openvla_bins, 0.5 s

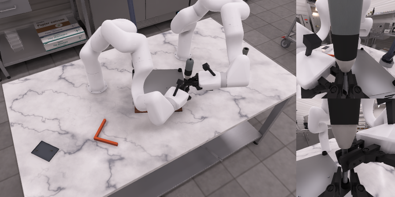R 185 -48 1181, 55 -50 67, 83 42 -36, 19. L 207 -84 1159, -98 4 19, 10 -74 66, 10. Camera 1049, 0 -66 -75

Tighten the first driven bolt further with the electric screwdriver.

126 125 130 126 173 179 55 128 128 128 128 128 128 0
